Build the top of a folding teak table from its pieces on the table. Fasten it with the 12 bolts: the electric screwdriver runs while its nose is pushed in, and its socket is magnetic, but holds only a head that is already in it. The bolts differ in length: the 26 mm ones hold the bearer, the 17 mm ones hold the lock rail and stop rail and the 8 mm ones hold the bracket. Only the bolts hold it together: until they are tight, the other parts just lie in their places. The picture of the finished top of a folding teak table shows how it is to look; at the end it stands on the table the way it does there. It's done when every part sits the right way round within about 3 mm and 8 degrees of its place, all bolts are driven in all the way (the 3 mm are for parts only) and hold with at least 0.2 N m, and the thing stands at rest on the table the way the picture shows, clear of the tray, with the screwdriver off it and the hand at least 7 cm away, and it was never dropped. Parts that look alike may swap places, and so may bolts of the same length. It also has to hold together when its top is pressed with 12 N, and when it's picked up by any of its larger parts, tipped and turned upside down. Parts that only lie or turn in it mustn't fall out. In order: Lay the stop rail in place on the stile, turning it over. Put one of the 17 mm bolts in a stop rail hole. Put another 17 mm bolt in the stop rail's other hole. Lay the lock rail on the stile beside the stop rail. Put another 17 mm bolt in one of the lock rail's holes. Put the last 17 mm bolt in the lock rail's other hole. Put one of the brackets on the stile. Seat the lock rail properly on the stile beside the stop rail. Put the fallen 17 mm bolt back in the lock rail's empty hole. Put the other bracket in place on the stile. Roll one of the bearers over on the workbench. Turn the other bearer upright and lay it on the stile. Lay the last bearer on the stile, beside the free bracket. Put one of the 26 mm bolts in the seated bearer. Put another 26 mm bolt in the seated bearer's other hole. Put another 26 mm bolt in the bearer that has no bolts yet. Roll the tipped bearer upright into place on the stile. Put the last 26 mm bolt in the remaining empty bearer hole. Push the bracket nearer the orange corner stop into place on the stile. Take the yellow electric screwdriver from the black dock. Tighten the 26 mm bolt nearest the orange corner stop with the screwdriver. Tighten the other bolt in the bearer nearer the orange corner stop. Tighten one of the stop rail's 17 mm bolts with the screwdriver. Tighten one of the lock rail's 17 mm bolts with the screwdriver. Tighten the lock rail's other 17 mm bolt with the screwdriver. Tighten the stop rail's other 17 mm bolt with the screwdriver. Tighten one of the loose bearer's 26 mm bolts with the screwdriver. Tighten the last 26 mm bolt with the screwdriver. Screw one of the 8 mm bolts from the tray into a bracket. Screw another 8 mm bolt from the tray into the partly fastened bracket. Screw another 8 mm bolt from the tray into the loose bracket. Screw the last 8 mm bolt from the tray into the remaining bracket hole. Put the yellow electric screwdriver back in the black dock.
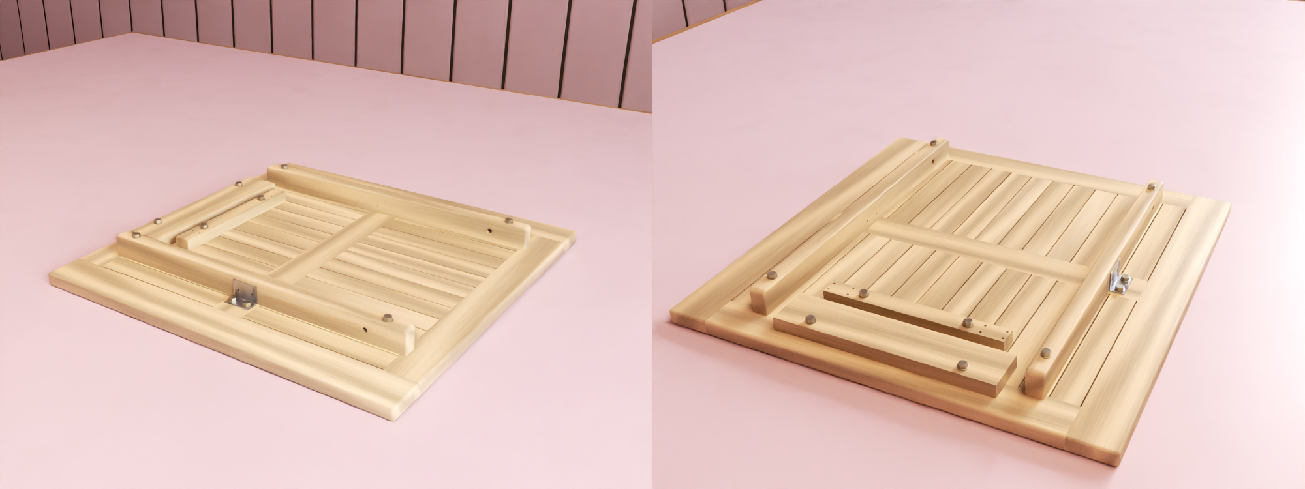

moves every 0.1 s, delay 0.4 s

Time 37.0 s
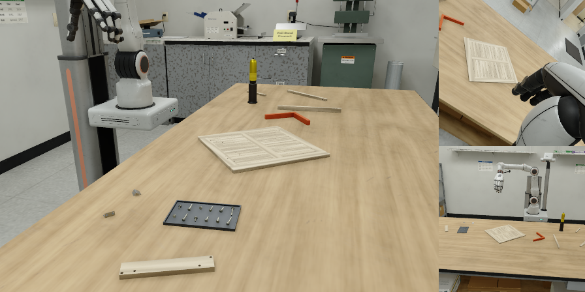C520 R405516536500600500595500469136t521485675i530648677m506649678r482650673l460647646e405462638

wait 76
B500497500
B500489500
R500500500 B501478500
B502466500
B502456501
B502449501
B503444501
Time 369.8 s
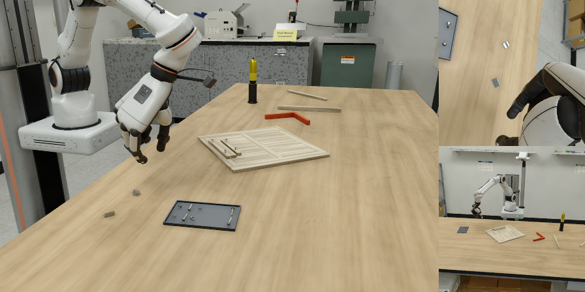C520 R453583466497590543431530434019t521538677i522594678m509562604r486557593l470556584e406483534

R491500490492485495500
R491501489492485495500
R491501488491485495500
R491501489491484496500
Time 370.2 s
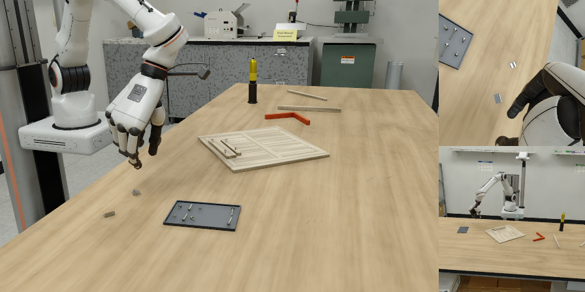C520 R450583460494594533449526418019t521538677i522595678m509561606r486558593l470556584e399476540

R490501489492484496500
R491502490492484495500
R491503490492486495500
R492503491493487495500
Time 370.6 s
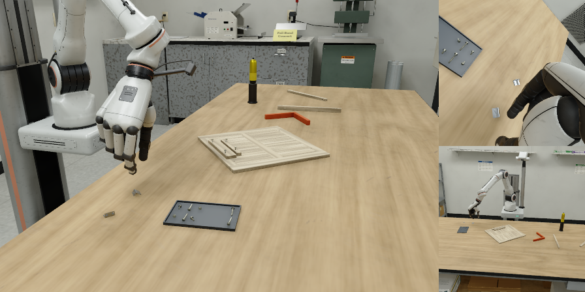C520 R447584454494598519475517405019t521538677i522595678m509561606r486558593l470556585e392471545

R493502492494490496500
R494502495496493498500
R496501497497496498500
hold
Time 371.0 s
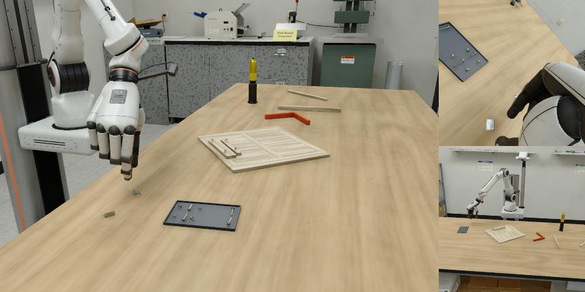C520 R443585448496600507501507400019t521538677i522595678m509561606r486558593l470556585e386468549

hold
R499499501500500500500
hold
hold
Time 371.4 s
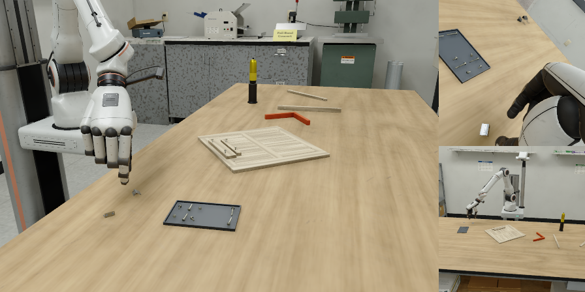C520 R442587445500600500513500401019t521538677i522595678m509561606r486558593l470556585e383467550

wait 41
R500489500
R500475500
R500476501
R499489501
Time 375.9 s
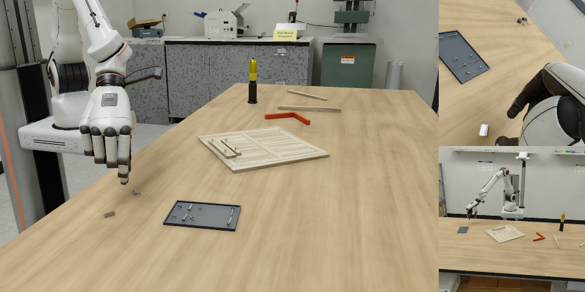C520 R441586445500600500513500401019t521538677i522595678m509561606r486558593l470556585e383467550

hold
hold
hold
hold
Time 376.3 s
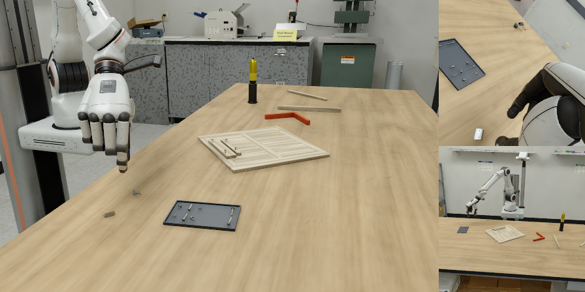C520 R441579445500600500513499401019t521538677i522595678m509561606r486558593l470556585e381466553

B501502500
B507509500
B517520500
R502499502 B527531500
B533539500
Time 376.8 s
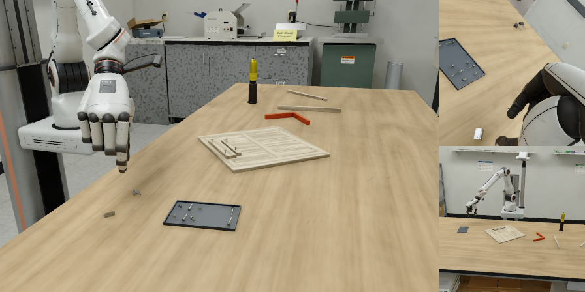C520 R441579445500600500513500401019t521538677i522595678m509561606r486558593l470556585e381466553

B533540500
B531538500
B525530500
B516519500
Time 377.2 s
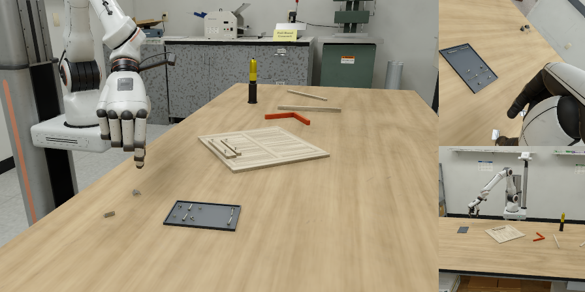C520 R452579452501600500513500401019t521538677i522595678m509561606r486558593l470556585e390466559

hold
hold
hold
hold
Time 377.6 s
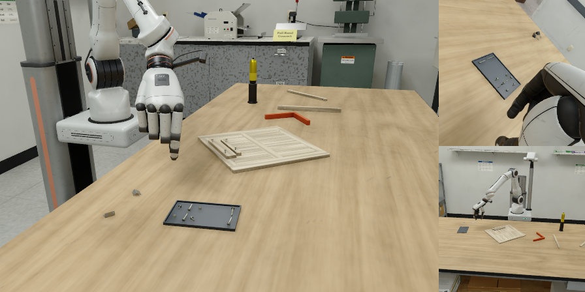C520 R469579463500600500513500401019t521538677i522595678m509561606r486558593l470556585e407466570

hold
hold
hold
hold
